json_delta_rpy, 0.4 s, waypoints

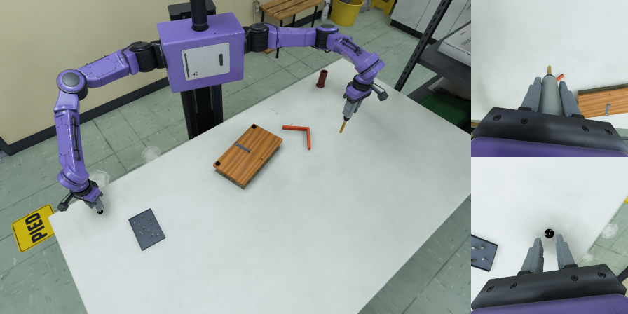R 494 -559 50, 0 0 -100, -60 -80 0, 26. L 498 489 270, 0 0 -100, 25 -97 0, 32. Base. Camera 1183 -206 1088, -58 18 -79, 30 95 0

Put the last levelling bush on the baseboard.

{"right": {"position": {"x": 0.4, "y": -0.9, "z": -33.9}}, "left": {"position": {"x": -0.3, "y": -0.1, "z": 1.0}, "grip": 0.00}, "base": {"forward": -0.2, "left": 0.0, "turn_left": 0.0}}
